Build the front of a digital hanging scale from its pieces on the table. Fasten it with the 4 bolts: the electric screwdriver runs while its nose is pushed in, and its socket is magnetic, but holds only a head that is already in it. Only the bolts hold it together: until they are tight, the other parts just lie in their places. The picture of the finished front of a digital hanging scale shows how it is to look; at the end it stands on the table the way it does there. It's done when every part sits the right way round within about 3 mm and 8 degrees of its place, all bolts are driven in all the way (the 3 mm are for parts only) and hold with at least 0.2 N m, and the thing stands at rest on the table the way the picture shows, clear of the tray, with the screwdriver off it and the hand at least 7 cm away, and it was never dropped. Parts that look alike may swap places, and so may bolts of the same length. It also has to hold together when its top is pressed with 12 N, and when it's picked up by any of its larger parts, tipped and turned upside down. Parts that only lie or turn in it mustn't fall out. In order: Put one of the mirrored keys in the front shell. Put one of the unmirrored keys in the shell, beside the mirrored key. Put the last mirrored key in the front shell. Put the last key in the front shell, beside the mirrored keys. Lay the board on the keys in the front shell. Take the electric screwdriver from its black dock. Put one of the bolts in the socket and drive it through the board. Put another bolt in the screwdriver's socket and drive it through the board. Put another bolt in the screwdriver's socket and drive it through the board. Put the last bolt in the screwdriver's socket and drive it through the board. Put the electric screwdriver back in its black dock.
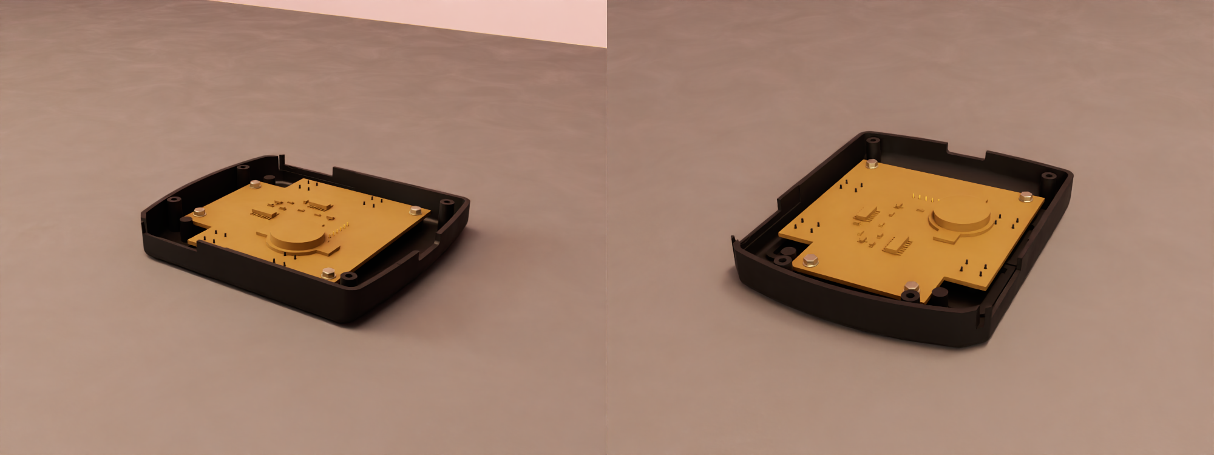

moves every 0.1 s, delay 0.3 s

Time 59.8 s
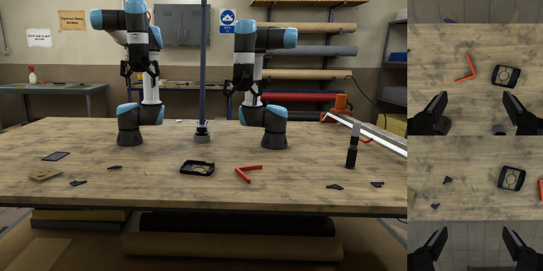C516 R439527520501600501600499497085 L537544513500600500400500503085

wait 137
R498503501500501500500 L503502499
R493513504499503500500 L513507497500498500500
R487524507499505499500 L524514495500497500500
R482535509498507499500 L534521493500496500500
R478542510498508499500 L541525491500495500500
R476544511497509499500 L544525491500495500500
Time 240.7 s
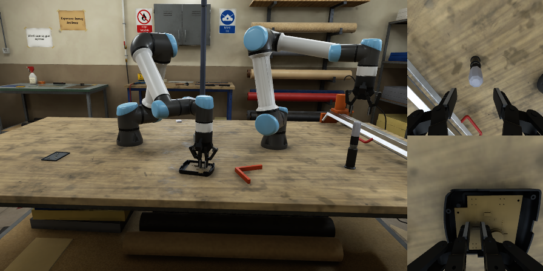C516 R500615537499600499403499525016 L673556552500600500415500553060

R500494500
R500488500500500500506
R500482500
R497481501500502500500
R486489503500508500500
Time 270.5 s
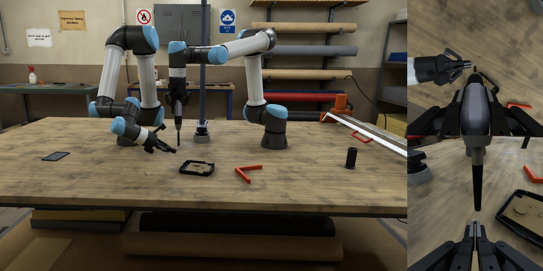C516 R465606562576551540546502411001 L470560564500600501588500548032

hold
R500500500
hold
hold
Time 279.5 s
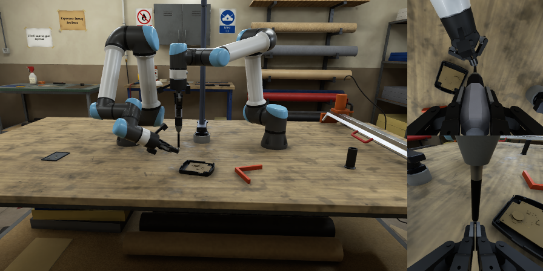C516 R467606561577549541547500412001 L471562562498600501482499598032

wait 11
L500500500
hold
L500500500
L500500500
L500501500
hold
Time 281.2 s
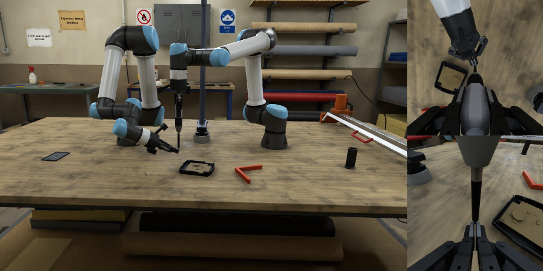C516 R467606561577549541547500412001 L471562562498600501482499598032

L500500500
hold
hold
L500500500
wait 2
L500500500500498500500
L500500500500488500500
L500500501500478500500
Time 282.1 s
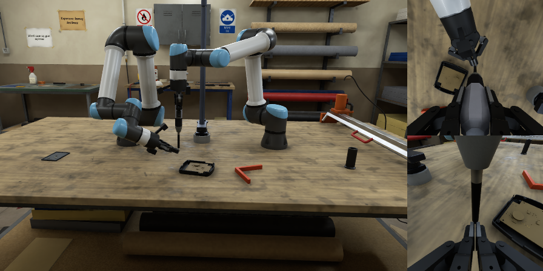C516 R467606561577549541547500412001 L471562562498600501482499598032

L500499501500474500500
L500499501500473500500
L500499500500473500500
R500500500 L500500500500473500500
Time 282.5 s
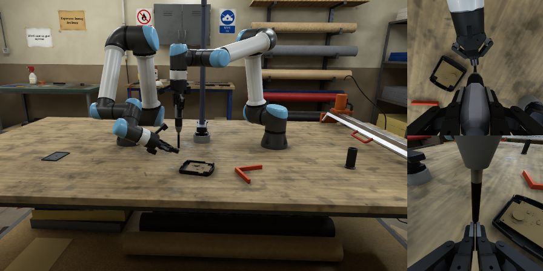C516 R467606561577549541547500412001 L471562563498600500460499592032

L500500500500473500500
L500500501500473500500
L500500501500473500500
L500500501500473500500
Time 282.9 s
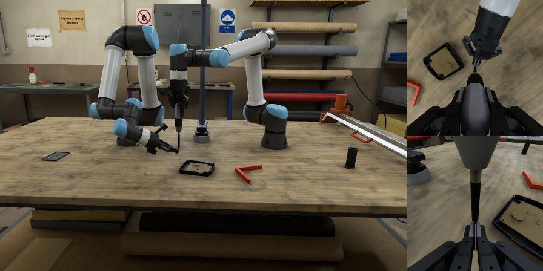C516 R467606561577549541547500412001 L471563563499600500426499567032

L500500500500473500500
L500499500500475500500
L500500500500485500500
hold
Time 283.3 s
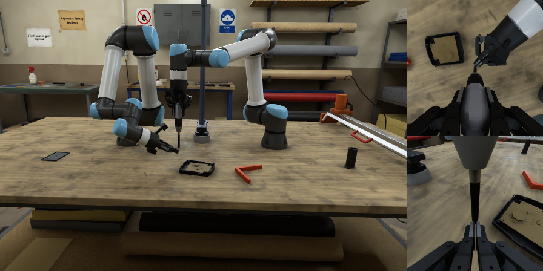C516 R467606561577549541547500412001 L471563563499600499405499532032

hold
hold
hold
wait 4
L500499500500499500500
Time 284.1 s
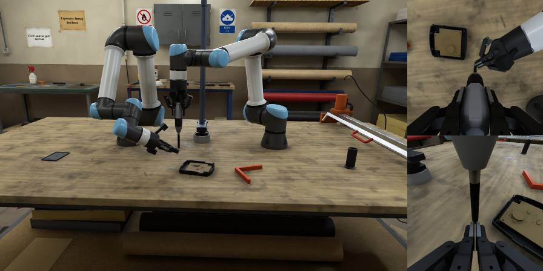C516 R467606561577549541547500412001 L471563563499600499401499514032

L500500500500491500500
L499500500500480500500
L499499500500475500500
L499499501500473500500
L500499500500473501500
L500500500500473500500
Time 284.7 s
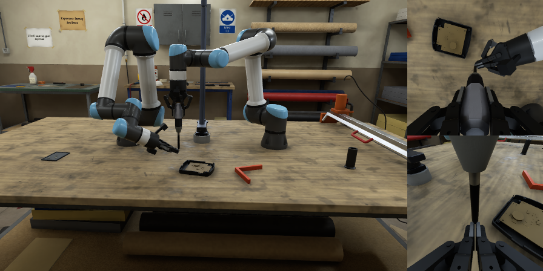C516 R467606561577549541547500412001 L471563563500600499400500493032

L499500500500473500500
L499500500499474500500
L500500500500481500500
L500500500500492500500
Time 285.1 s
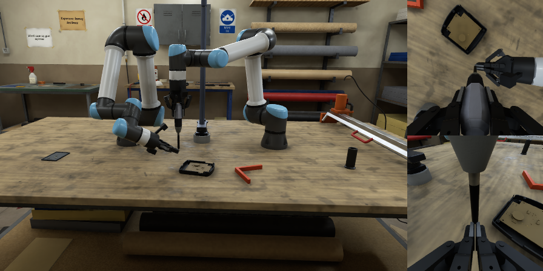C516 R467606561577549541547500412001 L471563563500600498411500454032

hold
hold
hold
hold
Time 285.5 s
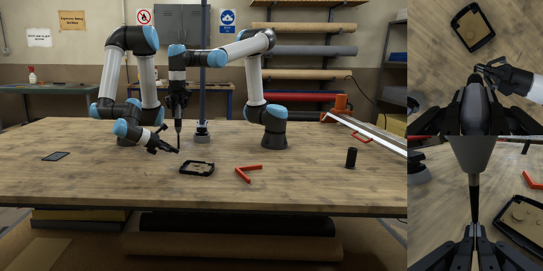C516 R467606561577549541547500412001 L470563563501600498424500435032

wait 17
R500500500500500500506
hold
R500500500500500500497
hold
R499500500
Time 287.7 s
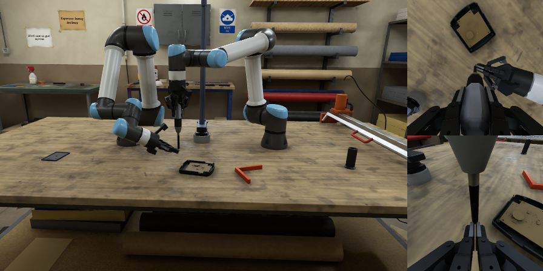C516 R467606561577549541547500412013 L470563563501600498424500435032

R498499499
R495497498
R492495496
R496495492498499500500 L505499495500503500500
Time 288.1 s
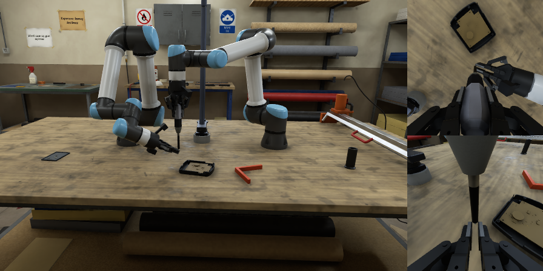C516 R467606561577549541547500412009 L470563563501600498424500435032

R506498486496496501500 L513499486500508500500
R517500479493494503503 L522500477500513500500
R524501472490492504503 L530502470501518500500
R528501468487491504494 L535502465501521500500
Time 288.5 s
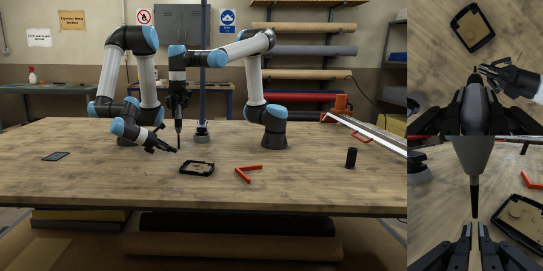C516 R465605559577550540547499412009 L471563563501600498423500437032

R530502467486491504500 L536502464500522500500
R528502470487492503500 L537502463500522499500
R523503476489493502500 L536502463500522499500
R515506484492496501500 L532501467500521500500
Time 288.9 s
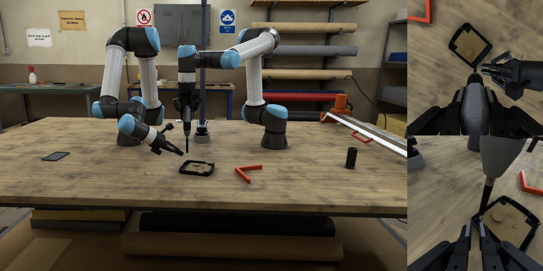C516 R475605548569559541558489419003 L484564550500600499409500459032

R508510491 L527502473499519500500
R502510496 L519506480499513499500
L510511489500506499500
L504510495
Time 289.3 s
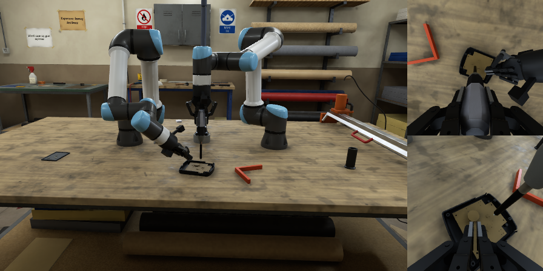C516 R485607538562568539567480428004 L499566535499600500400499491032

R500500500500500500500
R500500500
hold
hold
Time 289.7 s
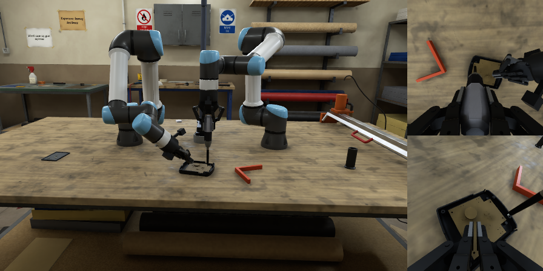C516 R485609537563568538566479428004 L505570529500600500400500503032

hold
hold
hold
hold
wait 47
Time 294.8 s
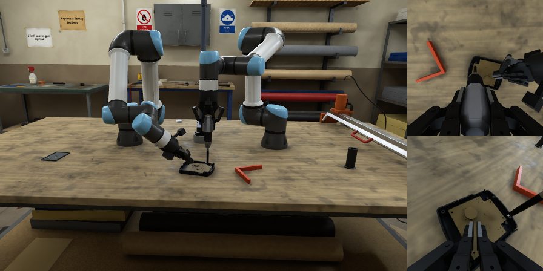C516 R485609537563568538566479428004 L505570529500600499400500503032

hold
L500500500
L500502500
L500503500501500500500
L500503500
L500503500
L500503500
L501503500
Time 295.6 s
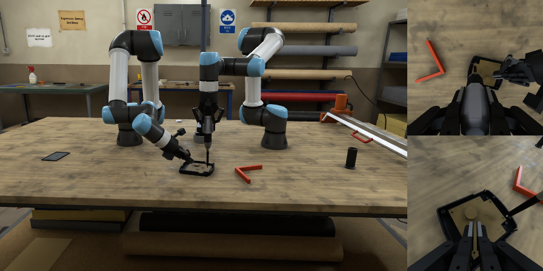C516 R485609537563568538566479428004 L505571529500600500400500503032

L501503500
L500502500
L500501500
L500501500
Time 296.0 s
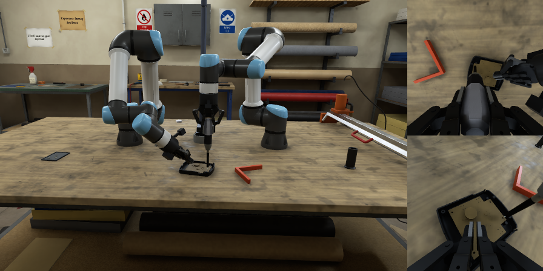C516 R486609537563568538566479428004 L505573529500600500400500503032

L500501500
hold
hold
hold
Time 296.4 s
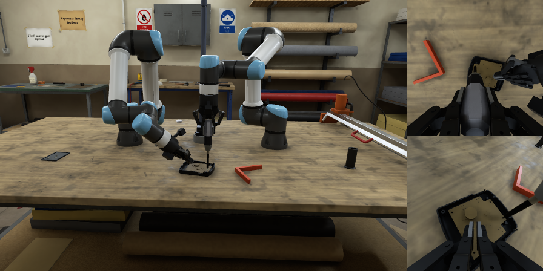C516 R485609537563568538566479428004 L505574529500600500400500503032

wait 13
L500500500
L500501500
L500502500
L500502500
L500502500
L500502500
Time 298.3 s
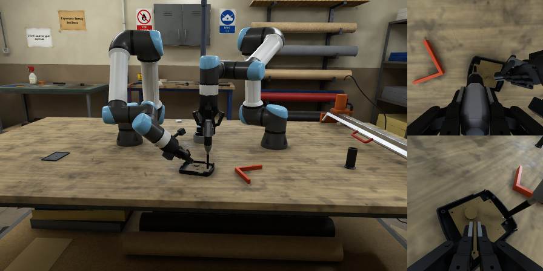C516 R485609537563568538566479428004 L505574529500600500400500503032

L500502500
L500501500
L500502500
hold
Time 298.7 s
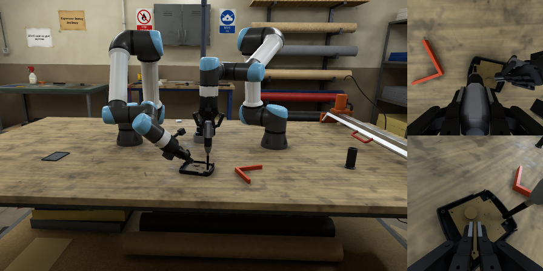C516 R486609537563568538566479428004 L505576529500600500400500503032

L500501500
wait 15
R500501500
R499507501
R498514502501499499500
R499514502
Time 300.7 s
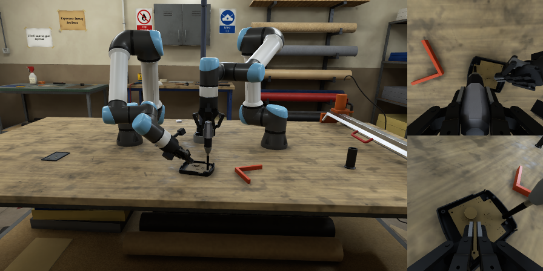C516 R486609537563568538566479428004 L505576529500600500400500503032

R500510501
R501505500
hold
hold
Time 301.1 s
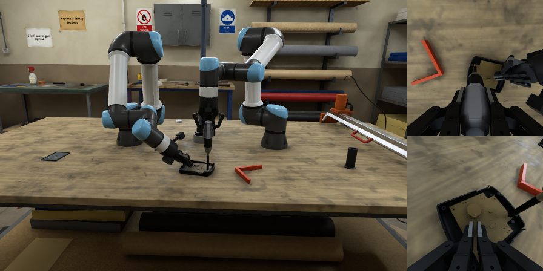C516 R485614538563567539567479429004 L505576529500600500400500503032

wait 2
L500502500
L500503500
L500504500
L500505500
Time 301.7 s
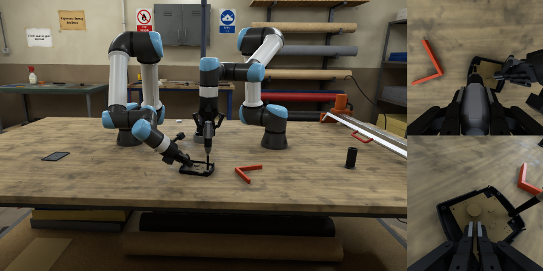C516 R485614538563567540567479429004 L505576529500600500400500503032

hold
L500504500
L500505500
hold
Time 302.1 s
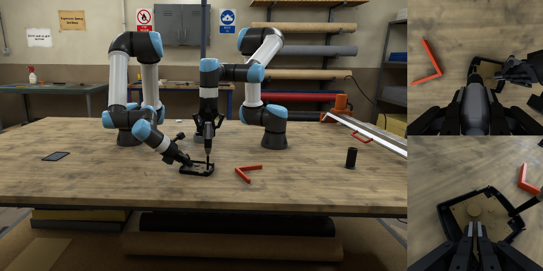C516 R485614538563567540567479429004 L505577529500600501400500503032

hold
hold
L500505500
hold
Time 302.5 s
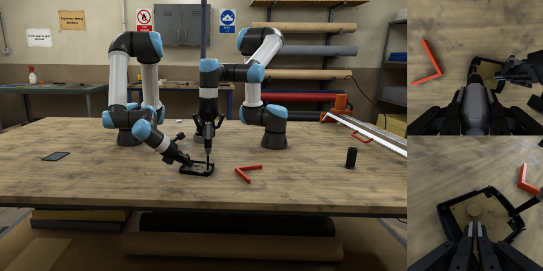C516 R485614538563567540567479429004 L505577529500600501400500503032

L500506501
hold
hold
hold
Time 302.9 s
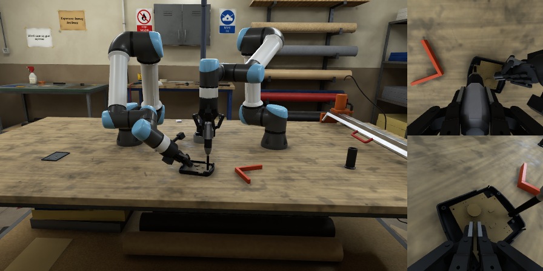C516 R485614538563567540567479429004 L505577529500600501400500503032

L500505500
hold
L500506500
hold
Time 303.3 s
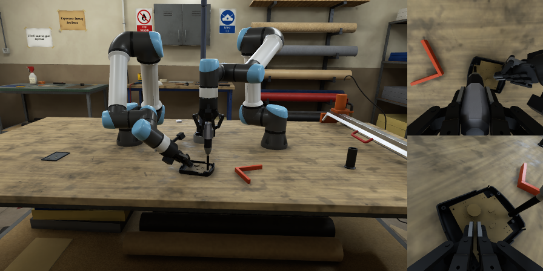C516 R485614538563567540567479429004 L505577529500600500400500503032

hold
hold
hold
hold
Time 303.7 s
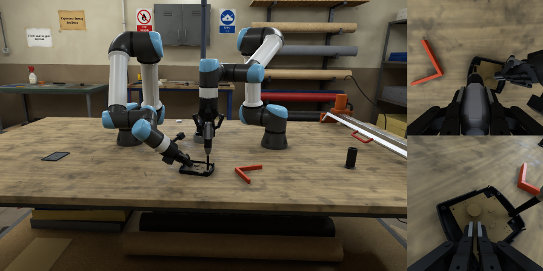C516 R485614538563567540567479429004 L505577529500600501400500503032

L500505501
hold
hold
L500506500
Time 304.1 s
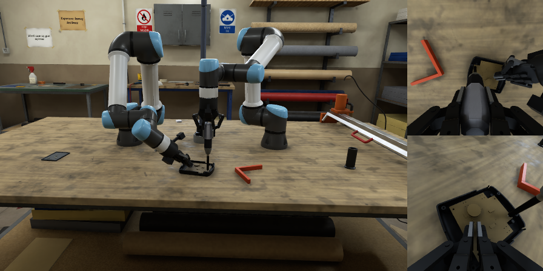C516 R485614538563567540567479429004 L505577529500600501400500503032

hold
hold
hold
hold
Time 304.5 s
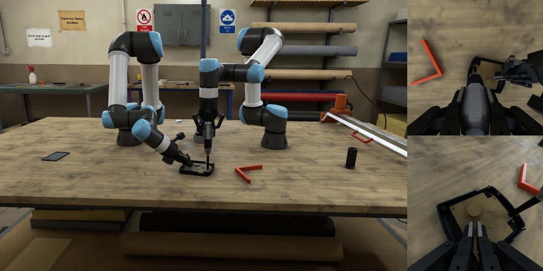C516 R485614538563567540567479429004 L505577529500600501400500503032

hold
hold
hold
hold
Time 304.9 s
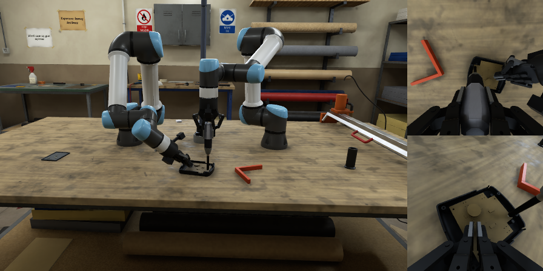C516 R485614538563567540567479429004 L505577529500600501400500503032

hold
hold
hold
hold
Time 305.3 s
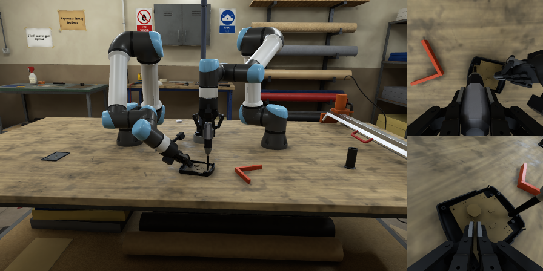C516 R485614538563567540567479429004 L505577529500600501400500503032

hold
hold
hold
L500505501
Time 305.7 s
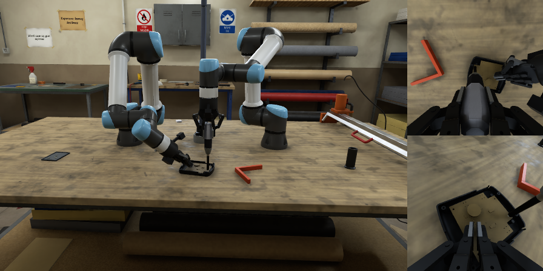C516 R485614537563567540567479429004 L505577529500600501400500503032

hold
hold
L500506500
hold
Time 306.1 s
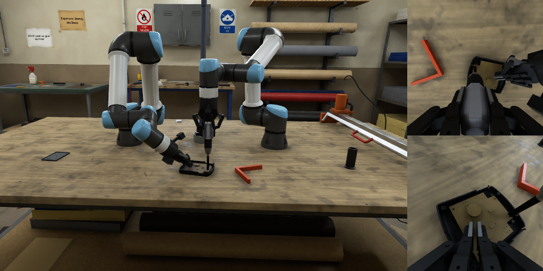C516 R485614537563567540567479429004 L505577529500600500400500503032

hold
hold
hold
L500505500
